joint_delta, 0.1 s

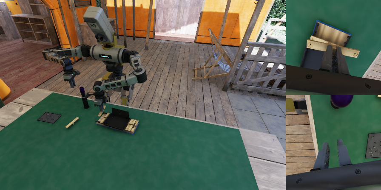R joints 88 58 -85 130 -88 94 -31, 332 -198 194, 0 0 -100, 97 23 0, 19. L joints 88 33 -102 100 -91 75 -15, 429 106 107, -2 -5 -100, -99 -14 3, 7. Torso joints 397. Base. Camera 1143 638 852, -78 -23 -59, -30 95 2

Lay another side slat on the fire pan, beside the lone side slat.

R497502498501496499498500 L480476478482462488434493 B500500500
